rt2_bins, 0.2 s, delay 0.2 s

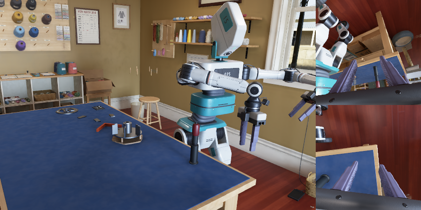R 557 -237 160, 0 -1 -100, 99 -15 0, 58. L 468 245 207, -18 -68 -71, 97 -26 -1, 62. Base. Camera 1282 -1116 622, -84 48 -26, 49 87 3

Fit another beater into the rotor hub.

0 127 125 128 128 128 126 140 130 125 128 128 128 126 131 102 128 125
